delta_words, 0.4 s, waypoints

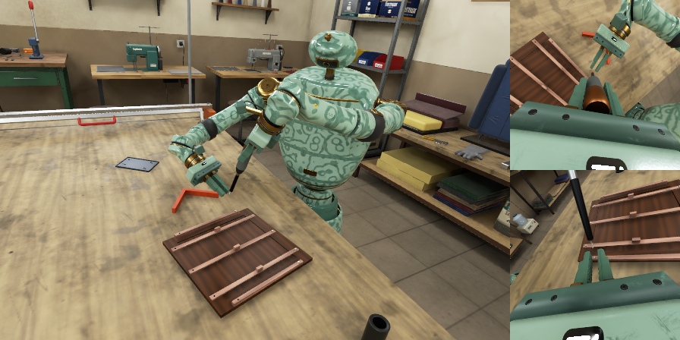R -62 511 844, 73 49 -47, -58 10 -81, 12. L -1 344 776, -43 83 34, 29 -23 93, 30. Base. Camera 598, 4 45 89, 100 -8 0

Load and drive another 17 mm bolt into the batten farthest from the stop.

R left 46 up 2 away 41 tipnear 10 ccw 11 tipleft 14 L right 13 up 10 away 13 tipnear 13 cw 12 tipright 8 close 30 B500500500
